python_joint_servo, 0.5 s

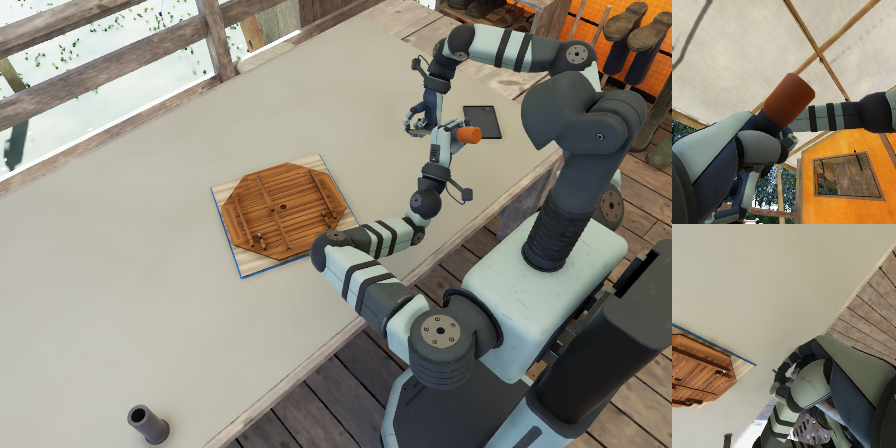R joints 132 38 51 81 62 -65 81, 511 -175 195, 19 89 -41, -52 -26 -82, 0, tips 14 33 90, 16 44 91, 6 36 59, -8 35 52. L joints 80 1 67 102 -69 14 -81, 377 -221 280, -2 -99 17, -52 -13 -84, 0, tips 30 -53 86, 17 -31 58, 5 -30 57, -8 -28 51. Torso joints 584. Base. Camera -74 531 994, 48 -39 -79, -66 -75 -4
right.servo_j([2.307, 0.667, 0.884, 1.415, 1.074, -1.134, 1.415])
right.gripper.move(0.000)
right.move_thumb(0.014, 0.033, 0.090)
right.move_index(0.016, 0.044, 0.091)
right.move_middle(0.006, 0.036, 0.059)
right.move_ring(-0.008, 0.035, 0.052)
left.servo_j([1.405, 0.019, 1.164, 1.773, -1.208, 0.244, -1.414])
left.gripper.move(0.000)
left.move_thumb(0.030, -0.053, 0.086)
left.move_index(0.017, -0.031, 0.058)
left.move_middle(0.005, -0.030, 0.057)
left.move_ring(-0.008, -0.028, 0.051)
torso.move(0.584)
base.move(0.000, 0.000, 0.000)

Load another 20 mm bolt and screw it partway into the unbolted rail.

right.servo_j([2.310, 0.675, 0.889, 1.427, 1.076, -1.128, 1.419])
right.move_thumb(0.014, 0.034, 0.090)
right.move_index(0.016, 0.043, 0.091)
right.move_middle(0.006, 0.037, 0.059)
left.servo_j([1.409, 0.021, 1.164, 1.777, -1.204, 0.248, -1.414])
left.gripper.move(0.001)
left.move_thumb(0.028, -0.055, 0.085)
left.move_index(0.018, -0.038, 0.047)
left.move_middle(0.005, -0.040, 0.048)
left.move_ring(-0.008, -0.038, 0.045)
